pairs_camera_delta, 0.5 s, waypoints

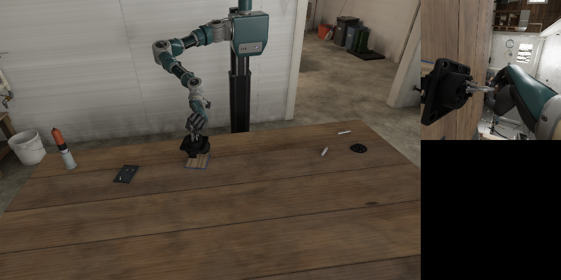R -82 -29 1071, -51 85 -12, 68 31 -66, 0, tips 17 36 106, 19 56 107, 7 45 63, -11 43 56, -22 42 51. Base. Camera 761, -6 -83 -56

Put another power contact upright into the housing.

position x=-3 y=+4 z=+9 rotation rx=-2.8 ry=+1.6 rz=-2.1 thumb thumb_x=+1 thumb_y=+6 thumb_z=-3 index index_x=+1 index_y=-5 index_z=-3 middle middle_x=+0 middle_y=+0 middle_z=+1 ring ring_x=+0 ring_y=+0 ring_z=+0 little little_x=+0 little_y=+0 little_z=+1 | base forward=+0 left=+0 turn_left=+0.0
